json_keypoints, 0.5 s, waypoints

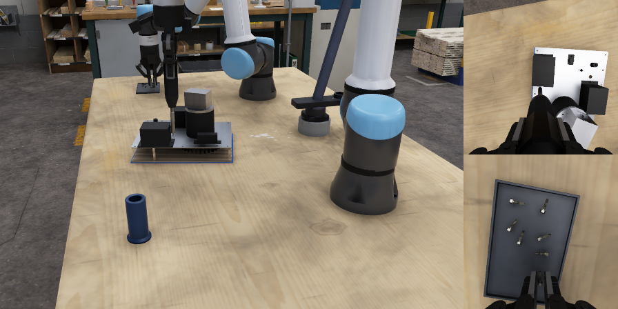R 461 -594 41, -1 0 -100, -100 -8 1, 8. L 452 105 256, 2 -2 -100, -18 -98 1, 34. Camera 562 1199 510, -22 -88 -41, -97 24 0
{"right": {"points": [463.1, -594.8, 160.5, 475.3, -593.3, 40.3, 447.4, -595.6, 40.7]}, "left": {"points": [449.4, 107.4, 376.2, 447.5, 78.7, 256.6, 457.0, 131.7, 255.9]}}

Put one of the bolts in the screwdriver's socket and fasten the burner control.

{"right": {"points": [464.7, -596.0, 147.3, 477.5, -594.4, 27.2, 448.6, -596.8, 27.5]}, "left": {"points": [451.9, 102.1, 365.1, 450.9, 77.9, 245.5, 458.8, 121.2, 244.8]}}
